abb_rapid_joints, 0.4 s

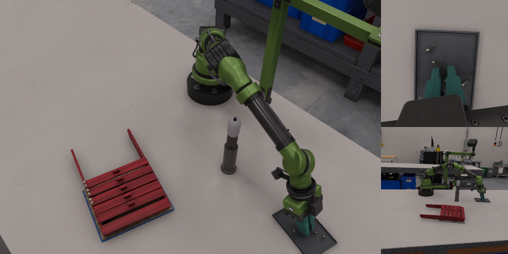R joints -47 60 38 70 -49 49 -17, 204 573 20, -1 34 -94, 100 1 -1, 11. Camera 744 731 910, -45 -51 -73, -75 67 0
MoveAbsJ [-46.8,60.3,38.3,69.8,-48.7,49.0,-17.0], vmax, fine, tool0;
g_MoveTo 10.6;

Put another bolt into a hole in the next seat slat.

MoveAbsJ [-46.9,60.3,38.3,69.8,-48.7,48.9,-16.9], vmax, fine, tool0;
g_MoveTo 0.0;
